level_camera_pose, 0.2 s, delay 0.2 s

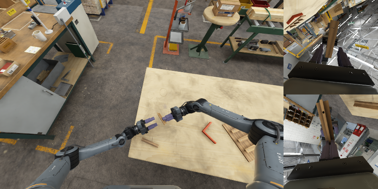R 162 688 135, -91 17 -37, 39 63 -67, 5. L 93 720 125, 91 -17 37, -39 -64 66, 46. Base. Head 0 64. Camera 928, 0 90 44, 100 0 0
R540672284409517463539563433005 L523680281591483537461436566046 B500500500 E500500

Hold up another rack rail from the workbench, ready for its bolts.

R540672284409517463539563433000 B513482484 E501500
